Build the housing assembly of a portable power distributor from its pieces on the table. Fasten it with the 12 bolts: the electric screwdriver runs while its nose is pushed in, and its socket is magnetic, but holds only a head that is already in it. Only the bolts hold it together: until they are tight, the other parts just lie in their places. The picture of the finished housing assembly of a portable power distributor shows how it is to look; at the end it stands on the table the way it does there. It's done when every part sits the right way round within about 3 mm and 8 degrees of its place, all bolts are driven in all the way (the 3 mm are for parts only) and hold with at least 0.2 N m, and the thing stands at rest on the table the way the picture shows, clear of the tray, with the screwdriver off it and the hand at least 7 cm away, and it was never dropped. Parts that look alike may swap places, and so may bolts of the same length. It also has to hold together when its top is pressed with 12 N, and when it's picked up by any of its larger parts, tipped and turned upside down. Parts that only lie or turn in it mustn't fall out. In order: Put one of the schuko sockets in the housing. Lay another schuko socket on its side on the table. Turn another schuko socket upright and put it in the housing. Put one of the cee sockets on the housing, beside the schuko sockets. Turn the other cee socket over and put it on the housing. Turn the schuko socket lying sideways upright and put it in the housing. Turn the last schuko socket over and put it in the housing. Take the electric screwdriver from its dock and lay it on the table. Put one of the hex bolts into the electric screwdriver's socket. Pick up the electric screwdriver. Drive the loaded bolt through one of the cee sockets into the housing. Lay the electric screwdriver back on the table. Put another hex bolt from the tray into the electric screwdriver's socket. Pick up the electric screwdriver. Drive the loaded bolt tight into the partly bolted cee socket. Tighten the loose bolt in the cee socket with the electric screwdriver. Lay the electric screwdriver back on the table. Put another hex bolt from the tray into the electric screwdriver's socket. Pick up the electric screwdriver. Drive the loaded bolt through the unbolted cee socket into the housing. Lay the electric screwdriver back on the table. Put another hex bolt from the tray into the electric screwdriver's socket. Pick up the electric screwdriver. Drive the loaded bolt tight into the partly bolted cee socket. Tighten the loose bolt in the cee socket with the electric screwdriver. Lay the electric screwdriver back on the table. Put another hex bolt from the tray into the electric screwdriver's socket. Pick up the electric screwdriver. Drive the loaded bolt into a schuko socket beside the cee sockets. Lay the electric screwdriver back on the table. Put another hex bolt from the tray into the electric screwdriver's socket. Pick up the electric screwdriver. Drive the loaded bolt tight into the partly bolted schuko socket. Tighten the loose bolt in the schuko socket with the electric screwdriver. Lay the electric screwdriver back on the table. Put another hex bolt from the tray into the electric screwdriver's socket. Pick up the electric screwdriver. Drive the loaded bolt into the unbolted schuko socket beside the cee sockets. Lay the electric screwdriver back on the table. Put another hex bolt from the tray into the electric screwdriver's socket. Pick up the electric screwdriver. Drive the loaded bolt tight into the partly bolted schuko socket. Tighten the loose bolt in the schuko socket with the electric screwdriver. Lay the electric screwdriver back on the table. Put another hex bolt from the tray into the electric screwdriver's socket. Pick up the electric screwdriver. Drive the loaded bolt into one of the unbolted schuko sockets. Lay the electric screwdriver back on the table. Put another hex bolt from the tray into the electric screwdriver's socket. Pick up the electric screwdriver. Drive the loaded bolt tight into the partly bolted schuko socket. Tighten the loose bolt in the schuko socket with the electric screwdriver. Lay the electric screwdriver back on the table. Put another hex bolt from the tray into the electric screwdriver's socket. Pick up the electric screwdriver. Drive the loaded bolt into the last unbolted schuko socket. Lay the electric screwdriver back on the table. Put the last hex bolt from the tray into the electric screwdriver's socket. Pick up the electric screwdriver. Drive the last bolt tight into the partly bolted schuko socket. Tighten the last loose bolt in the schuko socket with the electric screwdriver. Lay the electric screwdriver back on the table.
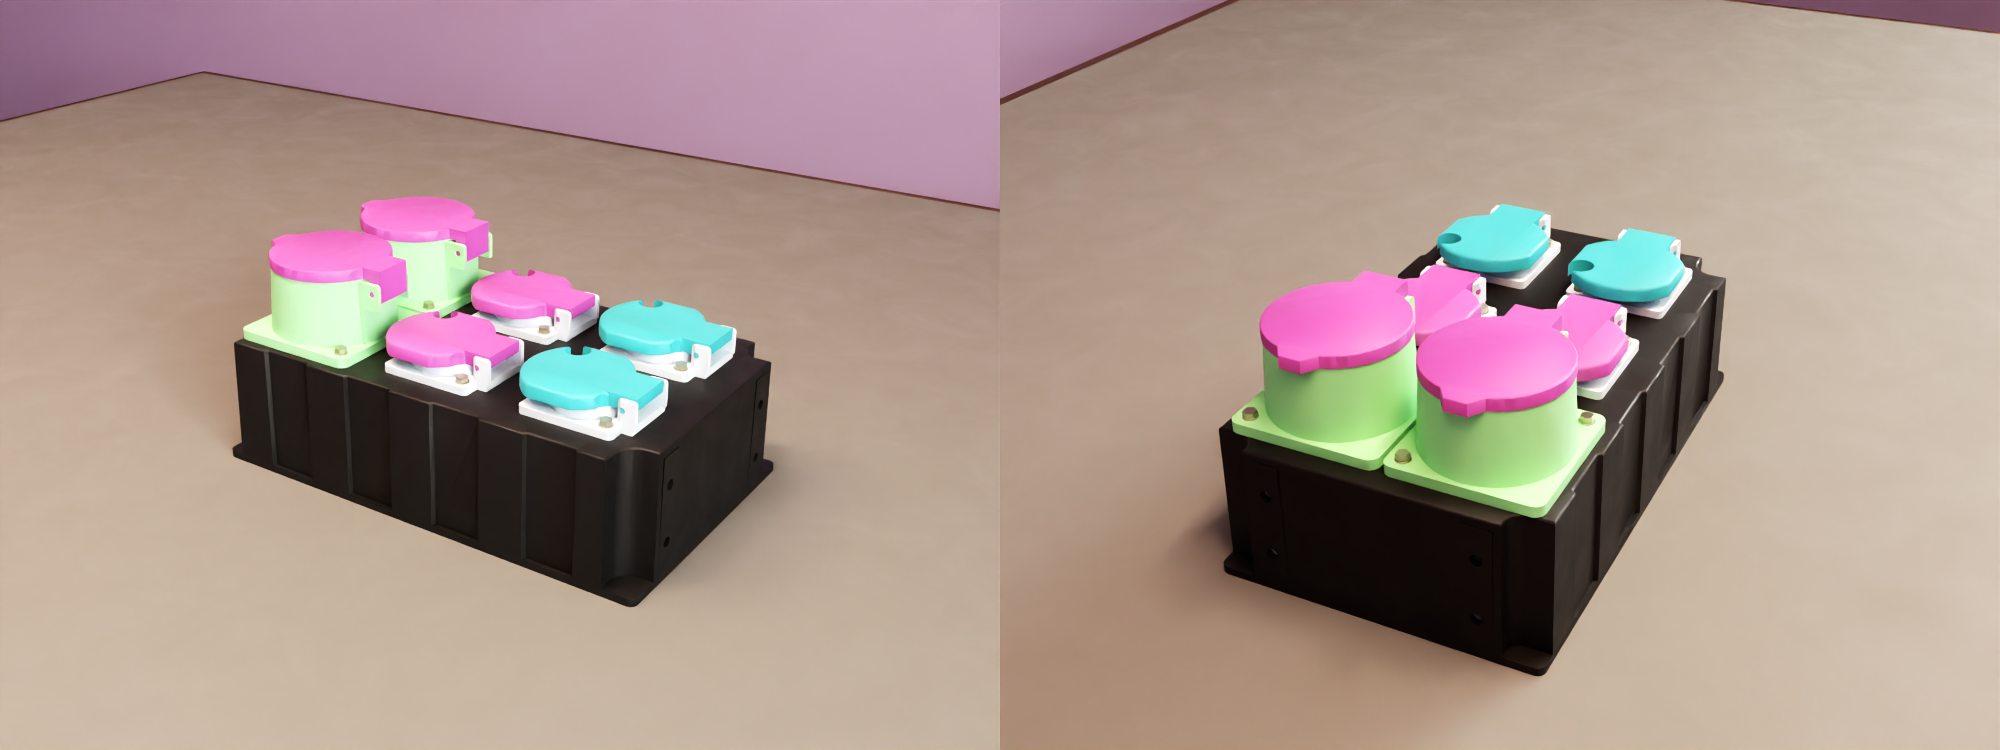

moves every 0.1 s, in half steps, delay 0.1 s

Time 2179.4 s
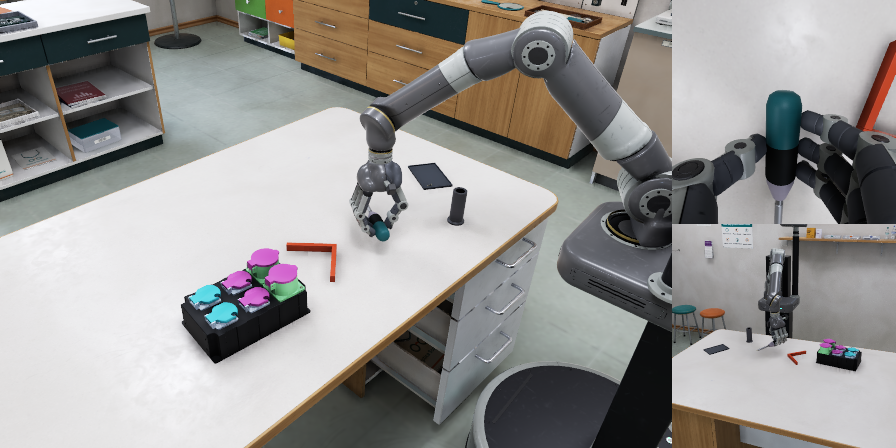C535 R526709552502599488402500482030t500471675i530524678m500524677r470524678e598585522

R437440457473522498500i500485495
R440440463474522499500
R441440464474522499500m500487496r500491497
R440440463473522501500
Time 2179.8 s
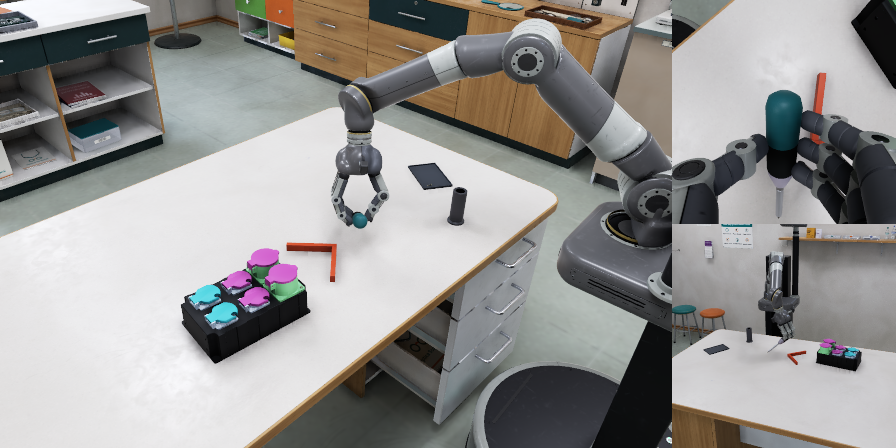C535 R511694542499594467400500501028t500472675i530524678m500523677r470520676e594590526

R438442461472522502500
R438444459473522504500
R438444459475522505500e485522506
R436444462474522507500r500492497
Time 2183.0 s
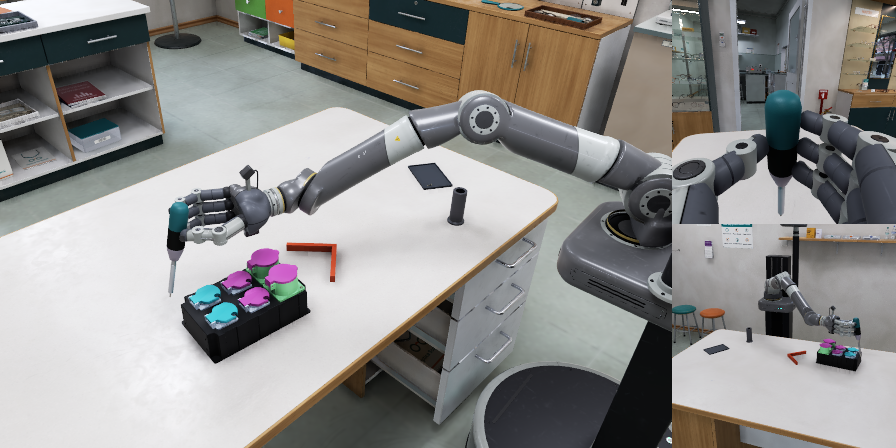C535 R425665481414500450450500586027t500473675i530523678m500523677r470520677e574622522

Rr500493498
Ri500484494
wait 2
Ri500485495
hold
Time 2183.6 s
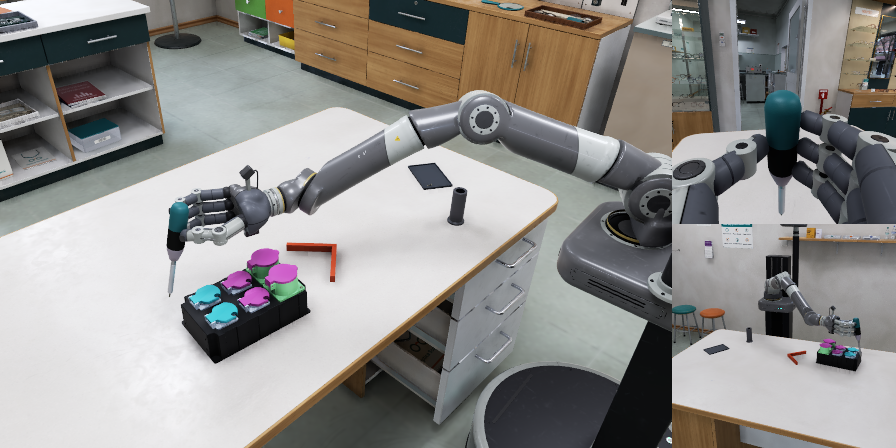C535 R425665481414500450450500586027t500473675i530523678m500523677r470521677e574622522

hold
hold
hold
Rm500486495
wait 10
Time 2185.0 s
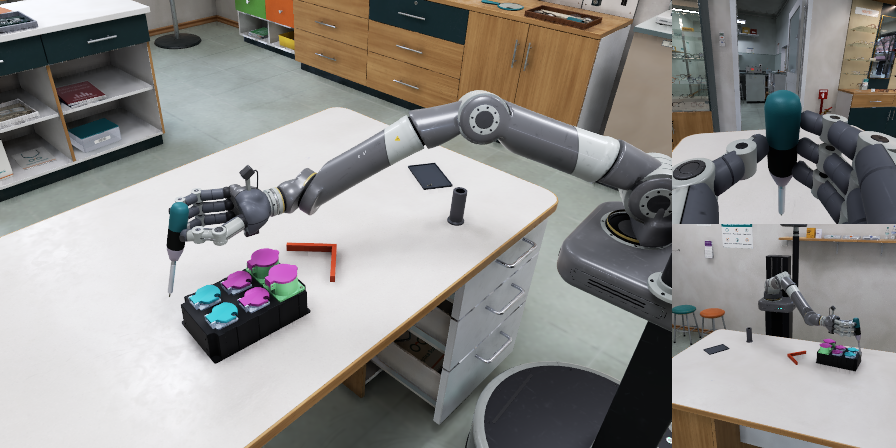C535 R425665481414500450450500586027t500473675i530523678m500523677r470521677e574622522

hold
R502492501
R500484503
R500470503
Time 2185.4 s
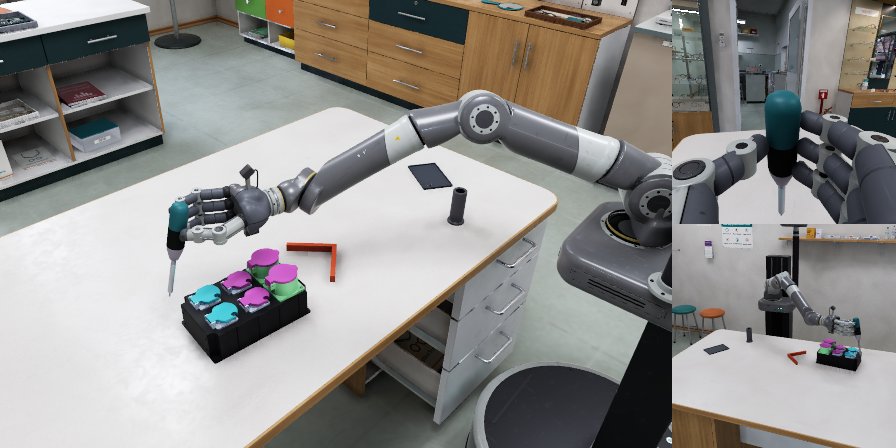C535 R425663481414500450450500586027t500473675i530523678m500523677r470521677e574621522

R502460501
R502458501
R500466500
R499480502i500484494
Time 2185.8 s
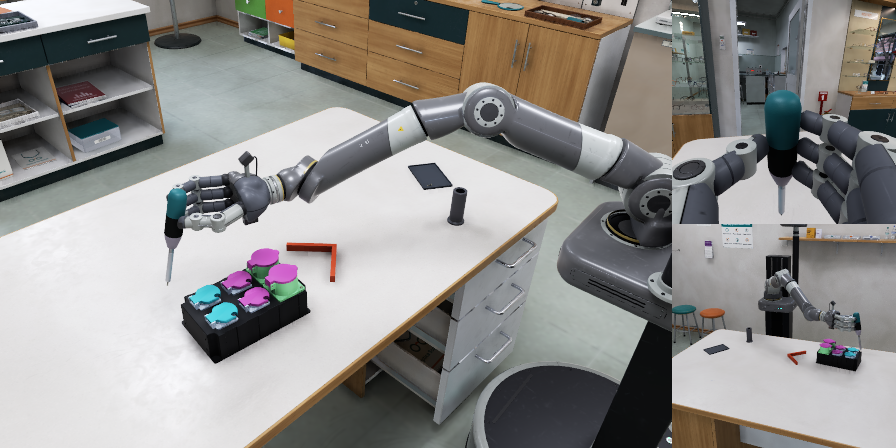C535 R425656482414500450450500586027t500473675i530523678m500523677r470521677e576617521

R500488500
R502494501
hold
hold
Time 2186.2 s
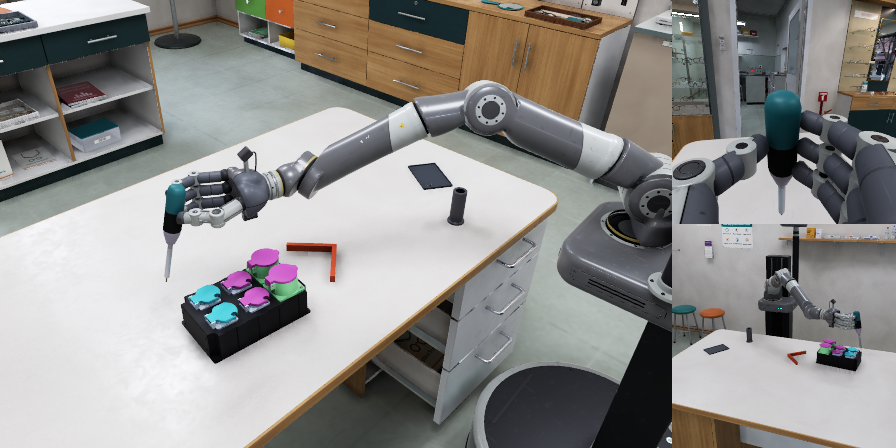C535 R425655482414500450450500586027t500473675i530523678m500523677r470521677e576617521

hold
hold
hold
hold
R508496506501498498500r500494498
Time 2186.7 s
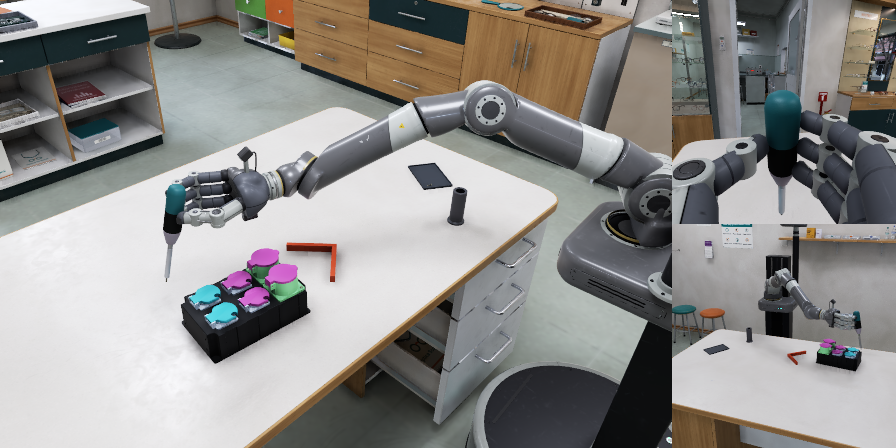C535 R425655482414500450450500586027t500473675i530523678m500523677r470521677e576617521

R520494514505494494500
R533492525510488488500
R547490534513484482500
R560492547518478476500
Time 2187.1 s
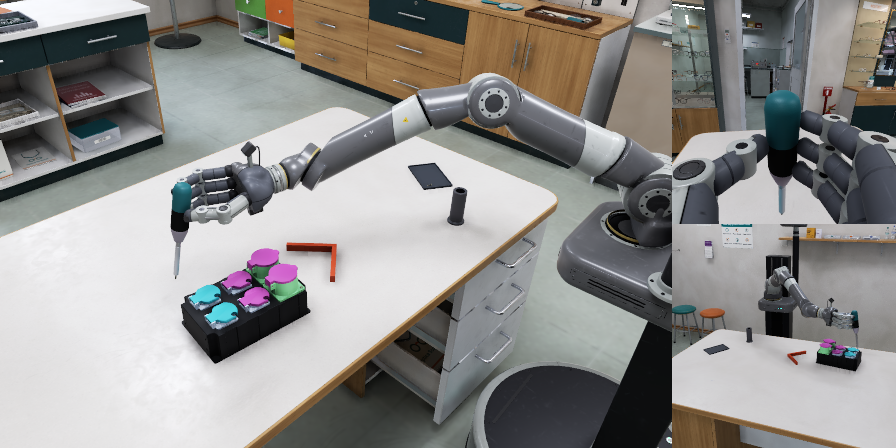C535 R430654485417508445444499583027t500473675i530523678m500523677r470521677e580609524

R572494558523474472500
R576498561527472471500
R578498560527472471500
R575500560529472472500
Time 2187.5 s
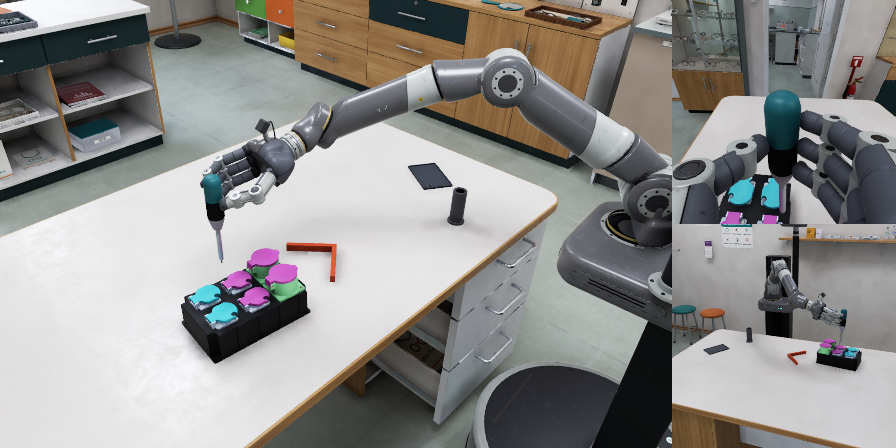C535 R444654495430531435432498573027t500473675i530523678m500523677r470521677e585601525

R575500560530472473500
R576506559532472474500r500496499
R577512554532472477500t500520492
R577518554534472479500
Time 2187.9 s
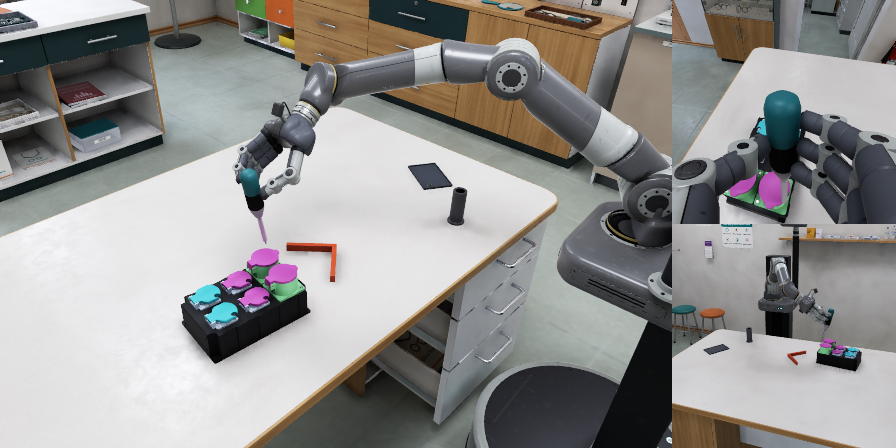C535 R463656509455560434417498556026t500474675i530523678m500523677r470519676e588598526

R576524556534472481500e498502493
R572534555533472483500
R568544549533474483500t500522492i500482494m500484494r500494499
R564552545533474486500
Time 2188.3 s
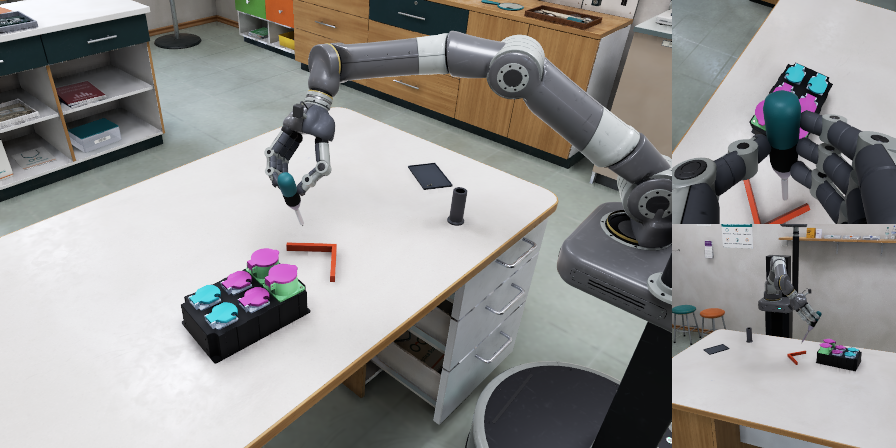C535 R480663521476580445408498538025t500474675i530523678m500523677r470519676e589596525

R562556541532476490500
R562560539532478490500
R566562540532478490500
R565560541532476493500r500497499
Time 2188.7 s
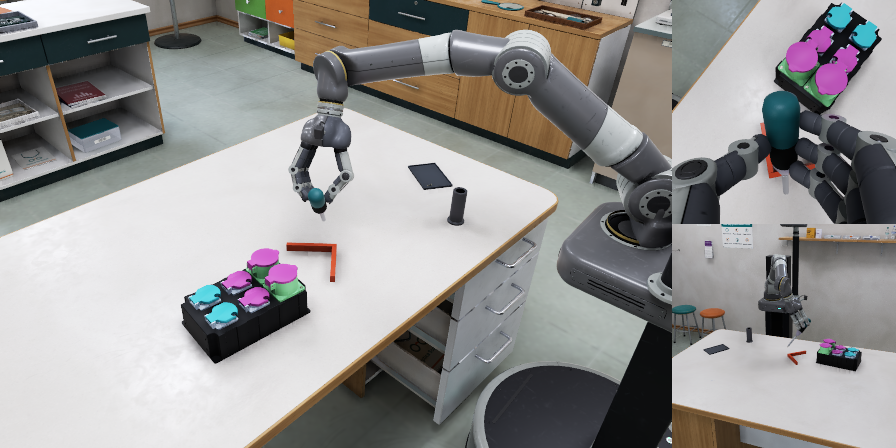C535 R492675530489591461403498524024t500475675i530522678m500522677r470517677e590593522

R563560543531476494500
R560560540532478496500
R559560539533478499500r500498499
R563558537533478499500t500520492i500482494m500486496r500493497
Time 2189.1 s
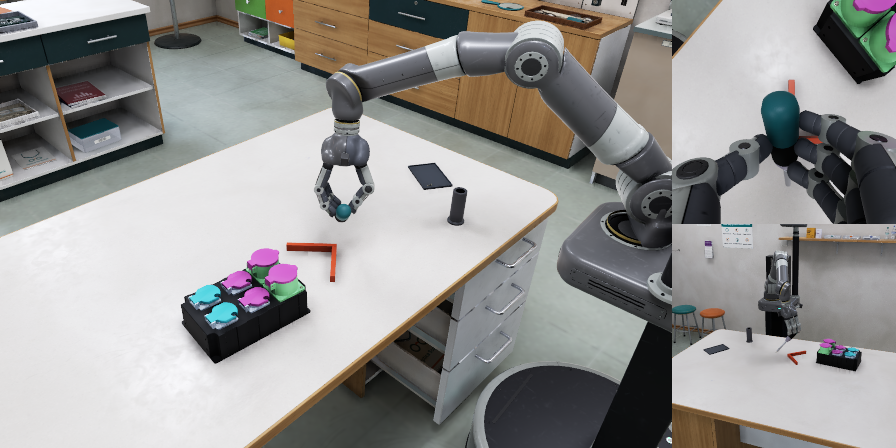C535 R506689540497598482400498507019t500477675i530521678m500519676r470515676e594588517

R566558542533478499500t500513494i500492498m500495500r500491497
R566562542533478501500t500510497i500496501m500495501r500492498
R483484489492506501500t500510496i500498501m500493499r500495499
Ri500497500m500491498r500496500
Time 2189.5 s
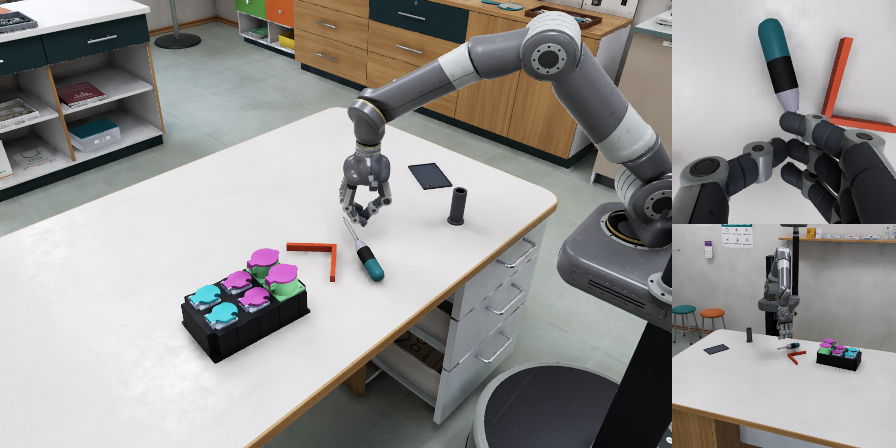C535 R520702549498600505401498490000t500493669i530504673m500512675r470507673e599582512

Rt500510496i500497500m500490498r500496500
Ri500497500
R501500498500500500500t500511495i500497500m500489497r500497500
Rt500512494i500497499m500487496r500497499
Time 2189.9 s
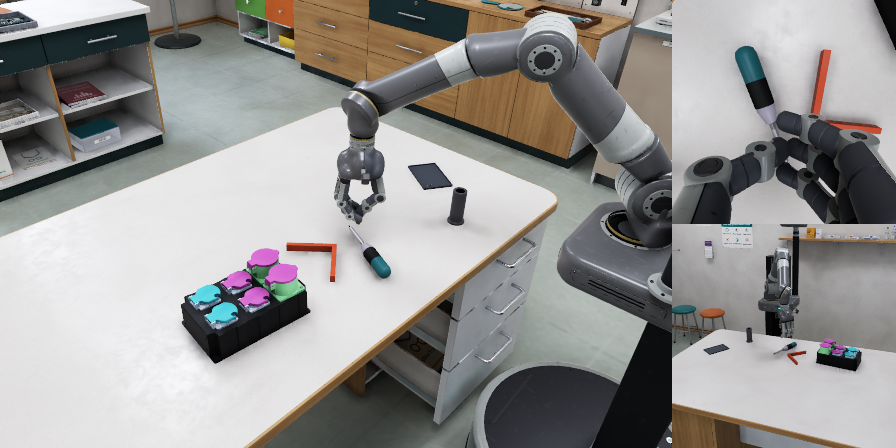C535 R514696545498600495400498497000t500494670i530501673m500512676r470502673e597584514

Rt500512494i500497500
Rt500513494i500498500m500486496r500498500
Rt500511494i500499500m500487495
Rt500496500i500514504m500501499r500513504
Rt500474505i500530506m500522502r500536506
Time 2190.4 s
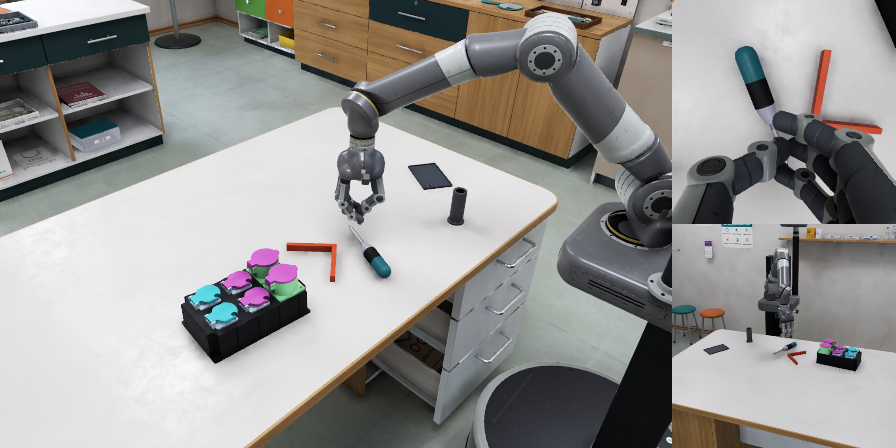C535 R514697545498600495400498497000t500495671i530497673m500512678r470499673e597584514

Rt500458505i500545505m500530502r500542505
Rm500534500
Rt500471501i500521500r500522499
Ri500513499
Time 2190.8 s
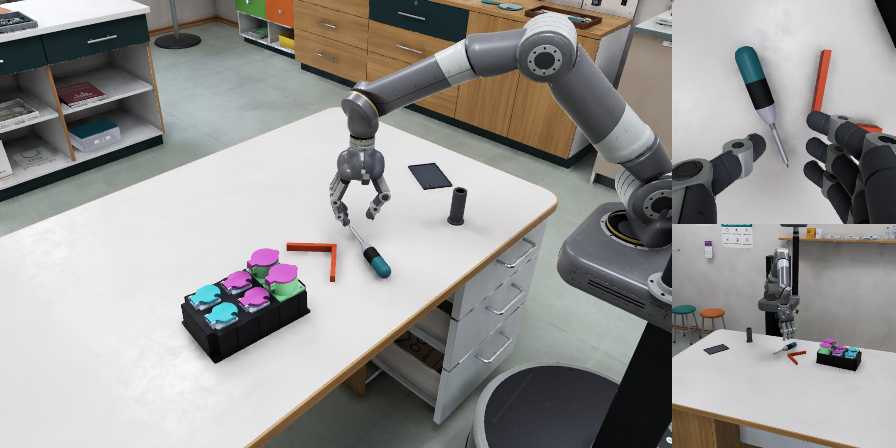C535 R514697545498600495400498497053t500463676i530537679m500539679r470538679e597584514

Rm500504500
hold
hold
R500498500
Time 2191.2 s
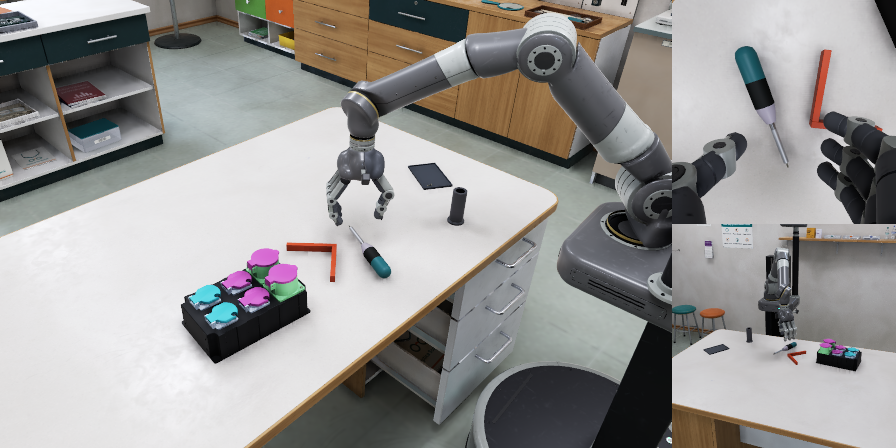C535 R514697545498600495400498497080t500448676i530550678m500550678r470550678e597584514

R499492502
R497480500
R498464499
R500452497
